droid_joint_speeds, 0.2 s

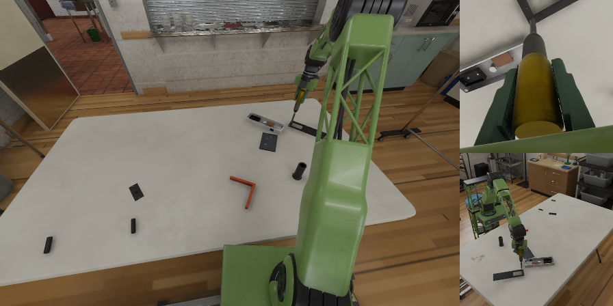R joints 12 45 80 4 62 27, 937 -173 195, -10 10 -99, -66 -75 -1, 34. Torso joints 587. Base. Head 2 48. Camera 19 197 747, 67 2 -74, 3 -100 0

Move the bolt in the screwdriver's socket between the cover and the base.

[0.00, 0.00, 0.00, 0.00, 0.00, 0.00, 1.00, 0.000, 0.000, 0.000, 0.00, 0.00, 0.00]
